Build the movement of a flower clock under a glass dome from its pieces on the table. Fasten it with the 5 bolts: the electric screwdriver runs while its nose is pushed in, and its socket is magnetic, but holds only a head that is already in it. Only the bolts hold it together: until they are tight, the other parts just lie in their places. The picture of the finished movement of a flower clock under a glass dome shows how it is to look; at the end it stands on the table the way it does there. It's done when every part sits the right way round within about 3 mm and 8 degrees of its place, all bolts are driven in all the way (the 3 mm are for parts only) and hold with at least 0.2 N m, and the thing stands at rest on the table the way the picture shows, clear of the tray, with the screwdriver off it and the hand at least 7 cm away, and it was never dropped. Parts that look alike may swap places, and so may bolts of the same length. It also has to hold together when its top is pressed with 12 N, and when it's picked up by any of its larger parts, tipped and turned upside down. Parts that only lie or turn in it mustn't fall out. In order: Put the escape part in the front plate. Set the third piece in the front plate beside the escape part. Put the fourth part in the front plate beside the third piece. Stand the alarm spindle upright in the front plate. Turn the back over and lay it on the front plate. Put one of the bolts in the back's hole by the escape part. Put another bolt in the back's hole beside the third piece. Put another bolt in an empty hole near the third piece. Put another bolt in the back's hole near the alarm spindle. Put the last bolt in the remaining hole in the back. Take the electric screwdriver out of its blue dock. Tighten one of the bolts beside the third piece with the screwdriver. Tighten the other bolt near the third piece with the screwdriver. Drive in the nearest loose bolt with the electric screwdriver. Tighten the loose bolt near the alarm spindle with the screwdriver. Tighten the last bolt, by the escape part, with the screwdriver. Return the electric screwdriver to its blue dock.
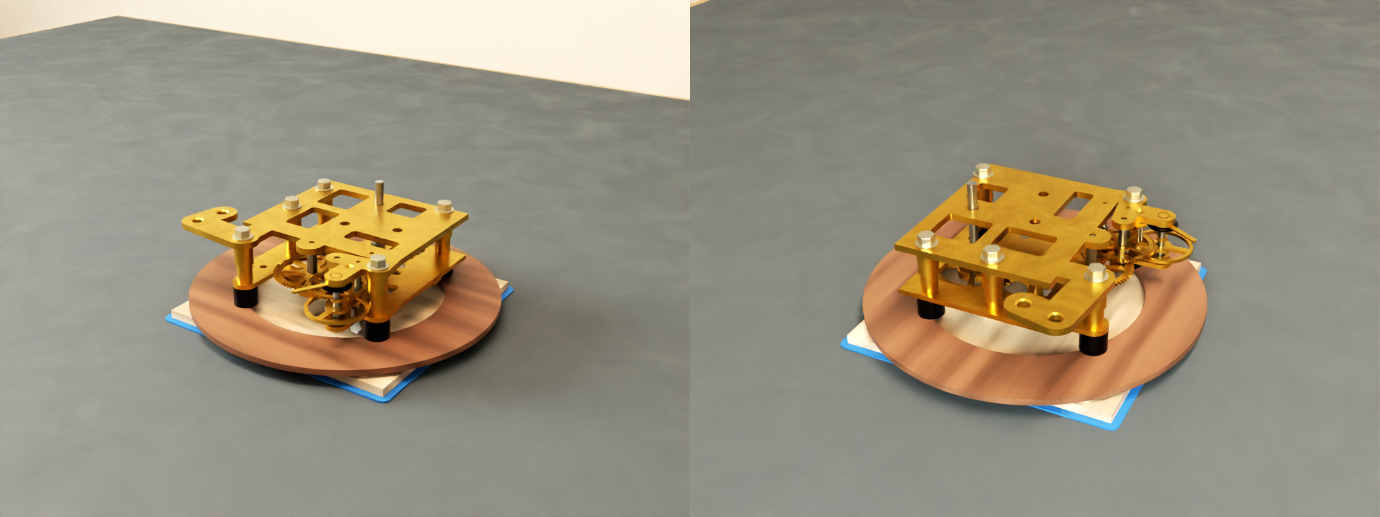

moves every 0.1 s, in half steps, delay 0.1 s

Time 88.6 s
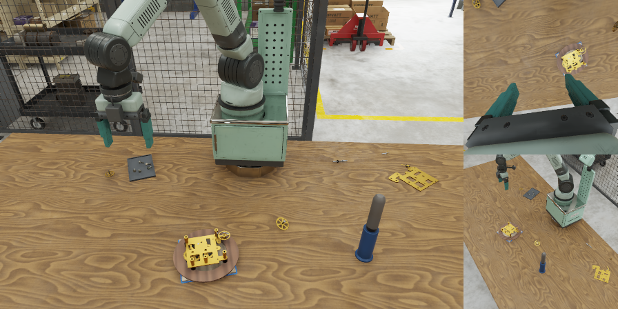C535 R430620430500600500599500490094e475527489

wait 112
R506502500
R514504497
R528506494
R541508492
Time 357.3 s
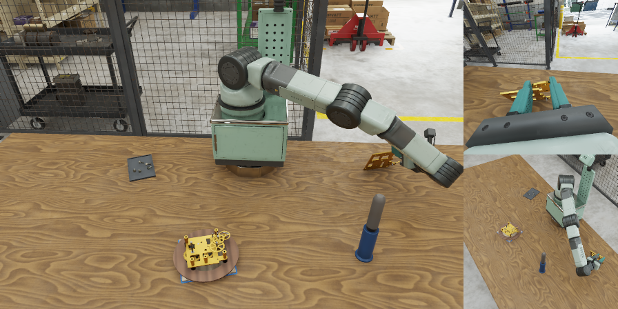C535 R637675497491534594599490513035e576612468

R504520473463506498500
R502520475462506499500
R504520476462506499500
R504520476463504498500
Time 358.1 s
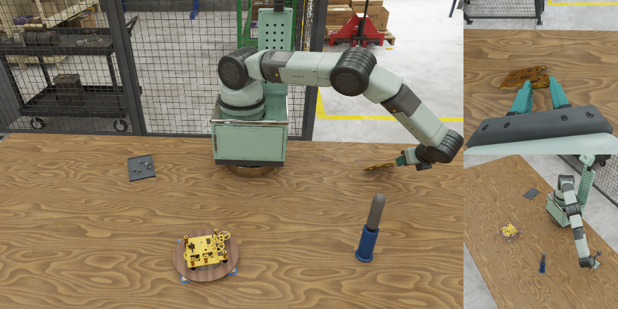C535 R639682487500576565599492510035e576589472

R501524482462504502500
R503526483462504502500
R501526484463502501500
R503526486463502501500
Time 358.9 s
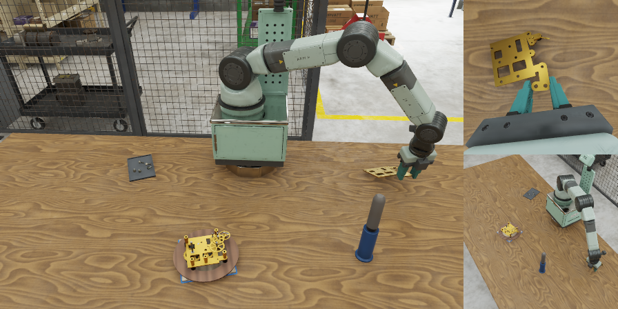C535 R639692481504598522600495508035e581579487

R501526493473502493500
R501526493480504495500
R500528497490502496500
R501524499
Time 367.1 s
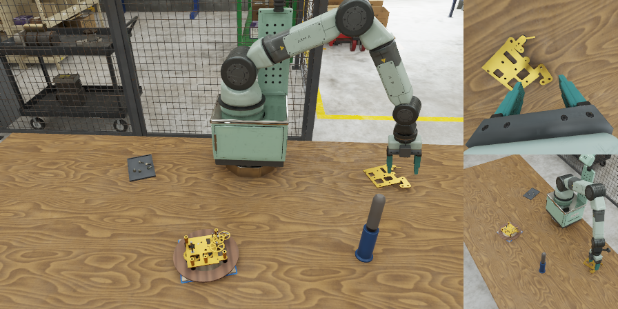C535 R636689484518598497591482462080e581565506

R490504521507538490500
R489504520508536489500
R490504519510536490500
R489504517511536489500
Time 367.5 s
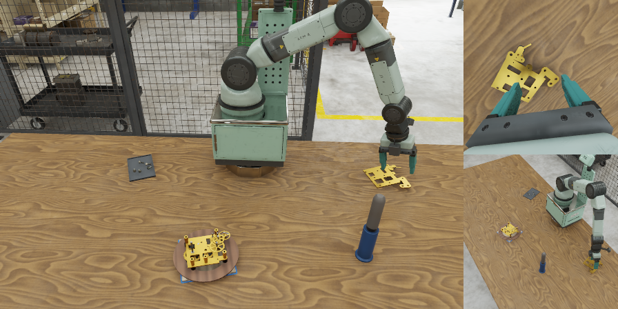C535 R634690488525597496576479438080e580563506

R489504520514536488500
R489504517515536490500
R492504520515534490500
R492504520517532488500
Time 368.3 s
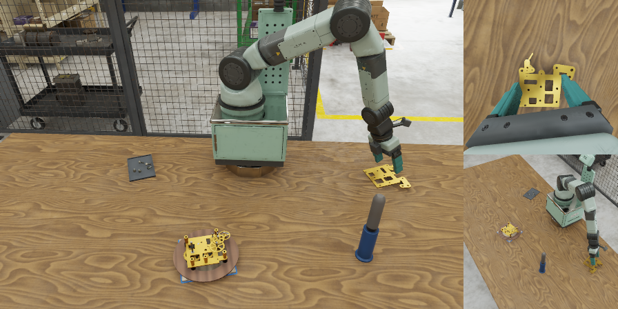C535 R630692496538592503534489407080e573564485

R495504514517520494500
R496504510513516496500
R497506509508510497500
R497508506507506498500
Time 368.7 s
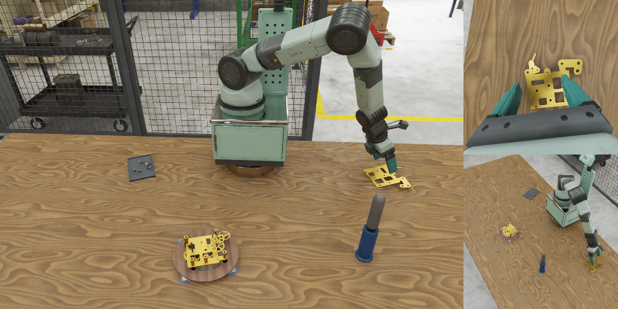C535 R628693499542590507521498402080e570568475

R500508503504504499500
R501508501
R501506501
R500504500
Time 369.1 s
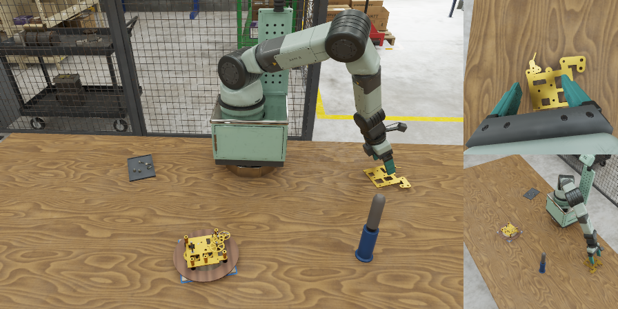C535 R628694500543590508518500402080e569570473

hold
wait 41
R500500500500500500493
R500506500
R501512501
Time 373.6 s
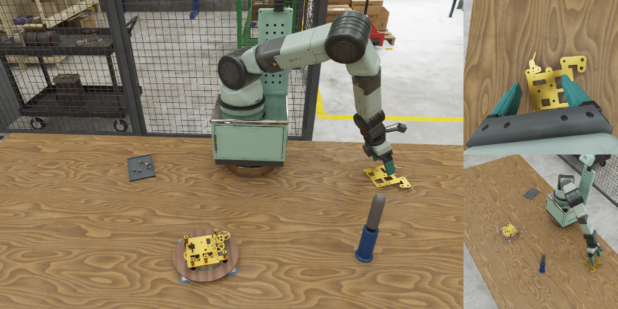C535 R628695500543590508519500402080e569571473

R503518500
R503520500
R501518499
R501512501
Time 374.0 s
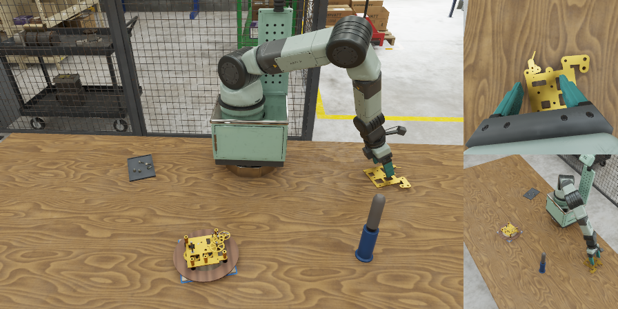C535 R629698500543590508519500402073e571575472

R501508501
R500508500
hold
R500504500
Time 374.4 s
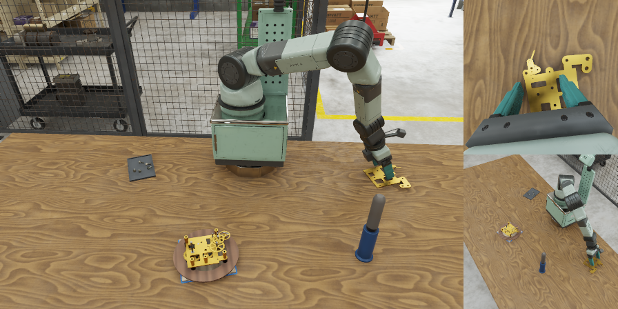C535 R629700500543590508519500402073e571577471

hold
R500502500500500500460
R500500500500500500460
R500500500500500500460
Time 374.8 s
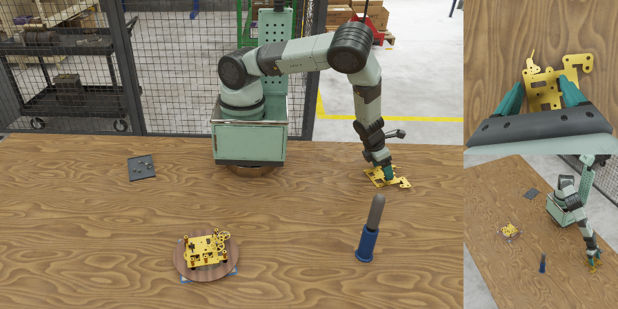C535 R629701500543590508519500402073e571577471

R500500500500500500460
R500500500500500500490
R500500500500500500490
R500500500500500500490
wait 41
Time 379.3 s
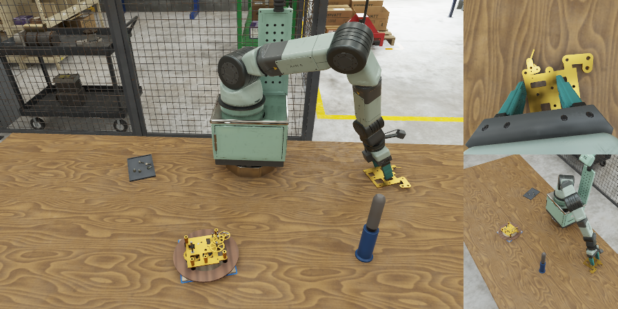C535 R629701500543590508519500402062e571577471

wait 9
R500496500
R499488501
R500474500
R500458497
R493448487
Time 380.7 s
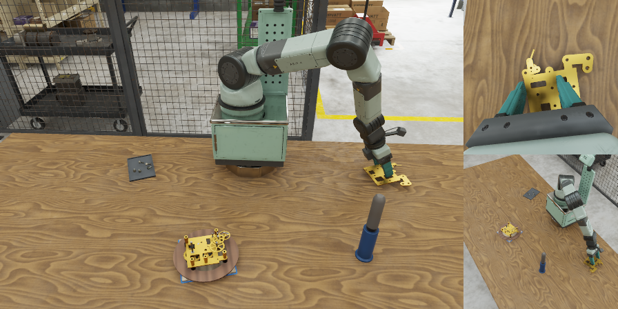C535 R629697500543590508519500402062e570575472

R475446468
R458452448499502501500
R447464432
R439474422499500501500
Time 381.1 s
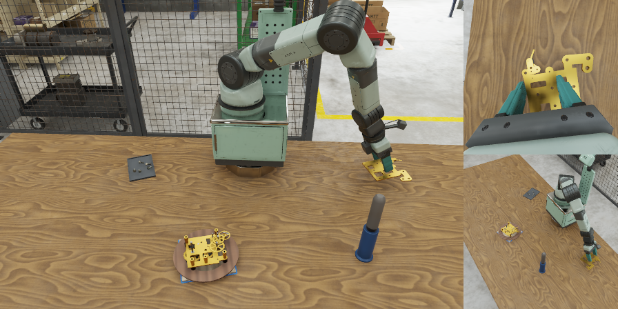C535 R621686490543590508518500402062e560562469

R431480413
R425484416497500503500
R422486419
R424486426
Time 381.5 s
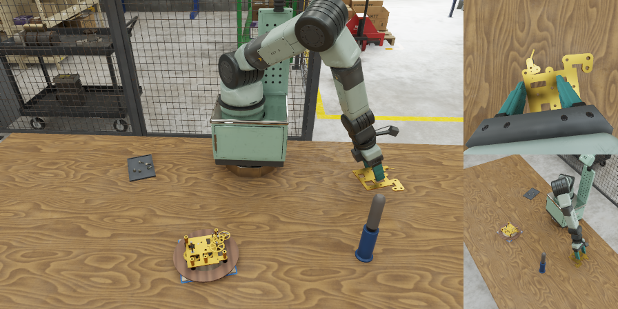C535 R606683473542591507518499402062e545557459

R420488428499500501500
R417488431497500503500
R415486429
R414488431
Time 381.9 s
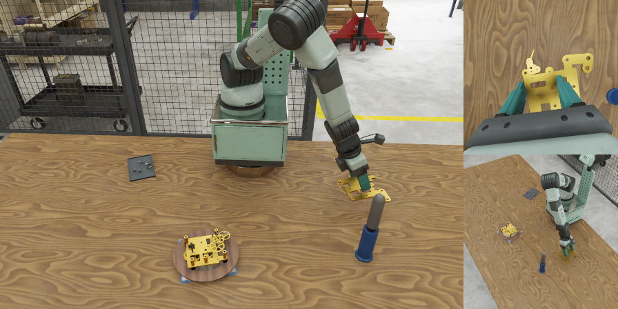C535 R589680458541591506518498402062e528554454

R410490432499500501500
R410490438
R406488439497502503500
R406490445
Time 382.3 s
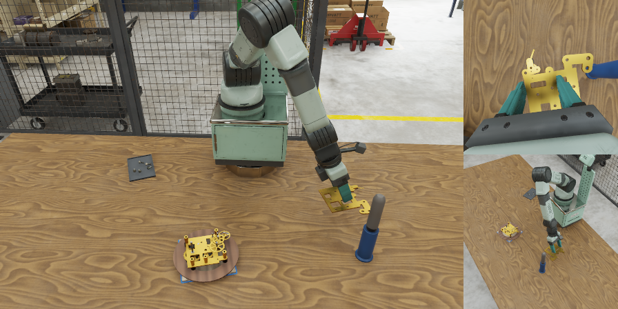C535 R570678444540592505518497402062e511551451

R409490448
R403492448497500503500
R402492452e425496508
R402492458
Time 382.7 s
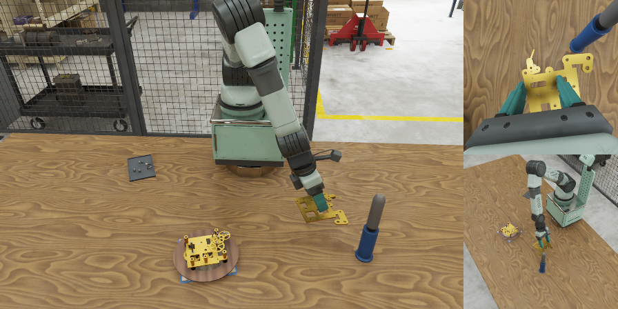C535 R550677434539592503518496402062e496550452

R396492458499500501500
R396490461
R396490463497500503500
R396492466
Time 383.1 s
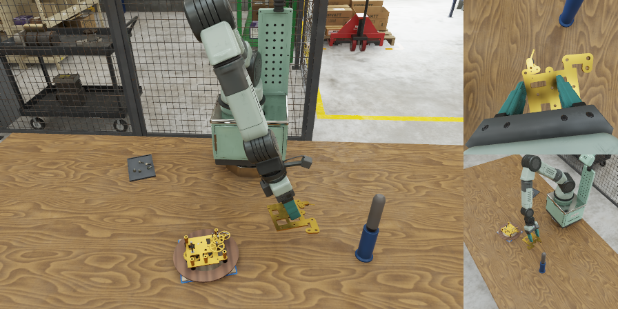C535 R528675426538593503518496402062e480549456

R395494471
R395496473499502501500
R392496476497502503500
R392496479
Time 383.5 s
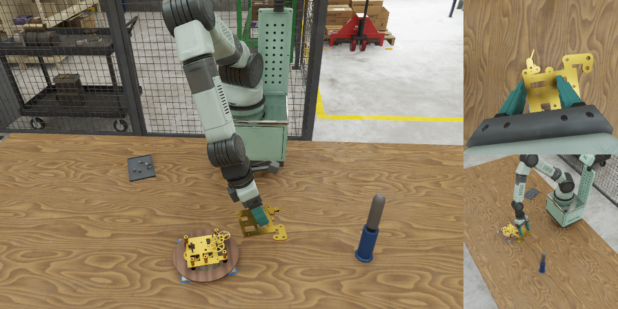C535 R506674420536593501517495402062e469550460

R391498483e442512525
R395500488499500501500
R402504492497500503500
R416512494
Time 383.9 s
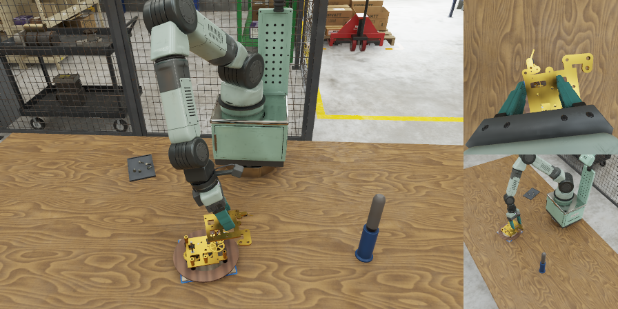C535 R487674418536593501517494402062e460552463

R432526495
R459532496
R477534498
R492530500
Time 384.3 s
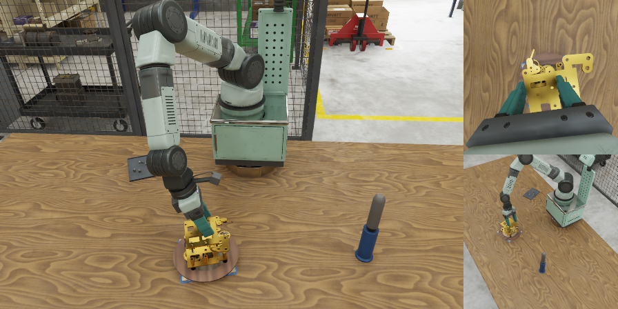C535 R475680417535594500517494402062e452559464

R499522499
R500514500
R500508500
R501504501
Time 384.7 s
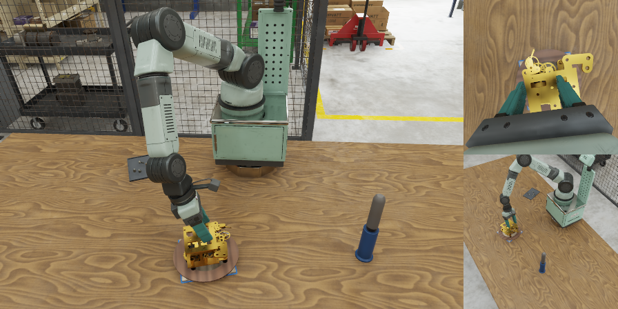C535 R474684417535594500517494402062e451561462

hold
R500500500
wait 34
R500500500
R501502499
hold
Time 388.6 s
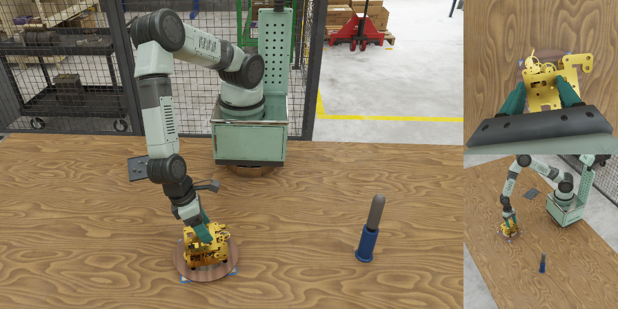C535 R474685417535594500517494402062e451562462

R499502499
R497504500
R500504500
R500504500e492506503
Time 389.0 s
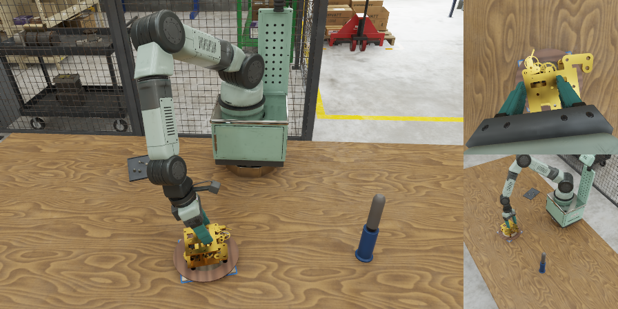C535 R474686417535594500517494402062e451562462

R500506500497500500500
R500506500496500499500
R499504501
R497504500497500497500
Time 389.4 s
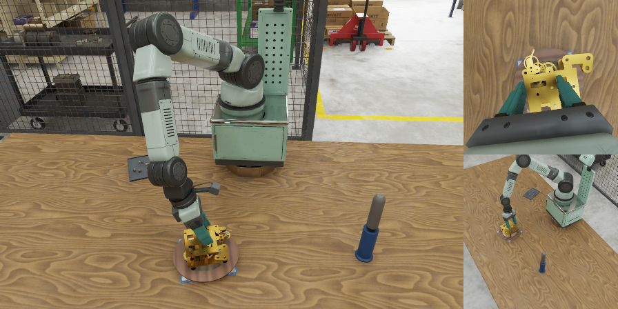C535 R475687417535593499517492402062e449564462

R497506500499500499500
R499506501
hold
R499502501
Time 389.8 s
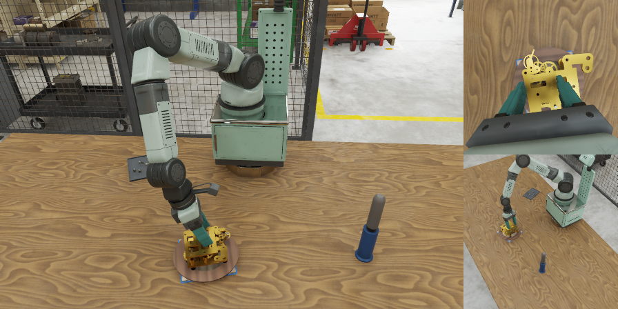C535 R474688417536593498517491402062e448565462

R500502500
R500502500500502500500
hold
hold
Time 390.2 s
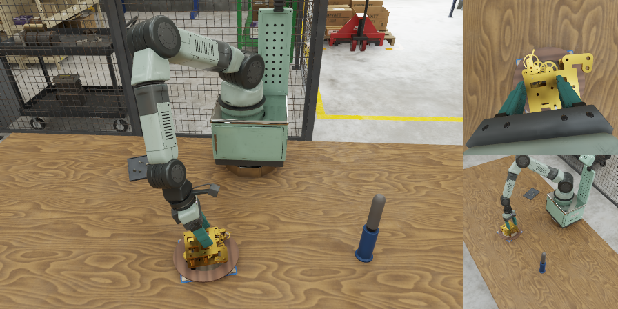C535 R474689417536593498517491402062e448565462

R500500500497500500500
hold
hold
R500500500497500503500
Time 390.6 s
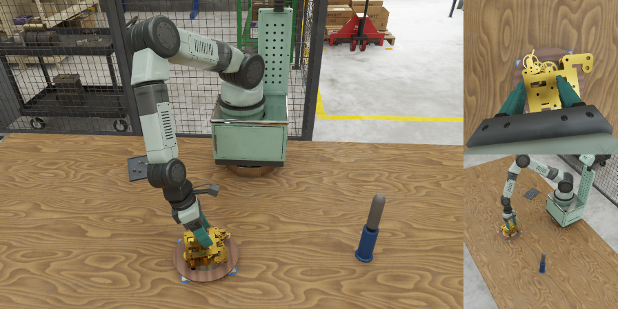C535 R474689417536593497517490402062e448565462

hold
R500500500
hold
R500500500499502501500
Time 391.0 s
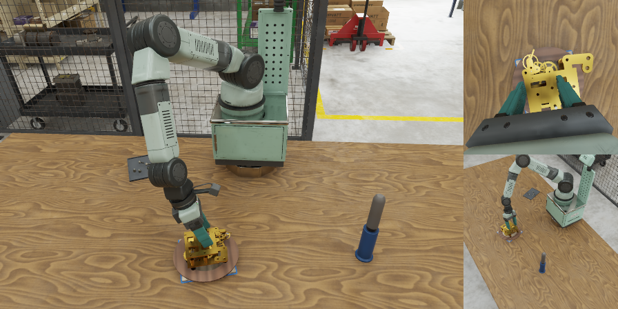C535 R474689417535593496517489402062e448565462

R500500500500502503500
hold
R500500500503502503500
R500500500504502501500
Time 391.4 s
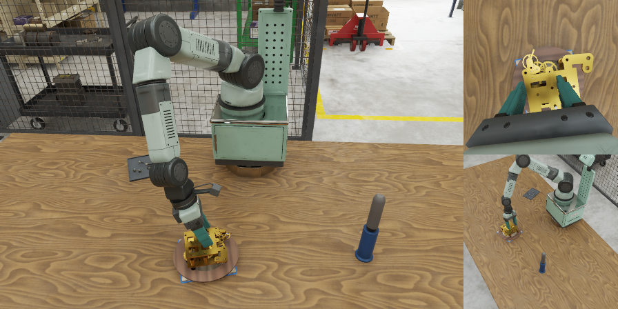C535 R474689417534594496516490402062e449564462

R500500500504502501500
R499500501504502501500
R499500501504500501500
hold
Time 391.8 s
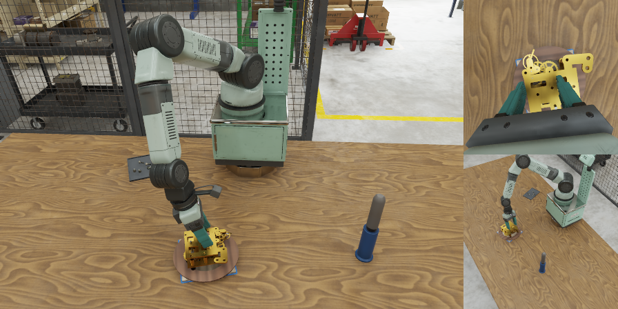C535 R474689417533594499516494401062e451564460

R500500500
hold
R501500499499498501500
hold
hold
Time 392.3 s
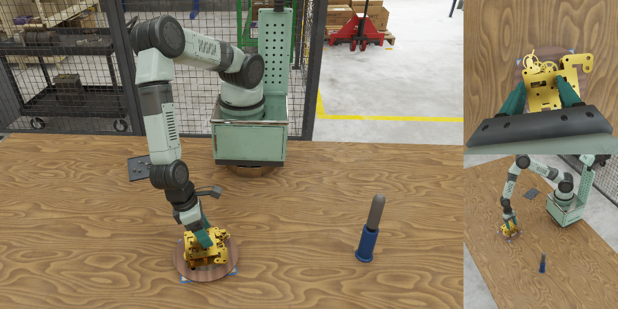C535 R474689417533594500517494402062e452564460

hold
R500500500
hold
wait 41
R500500500499498501500
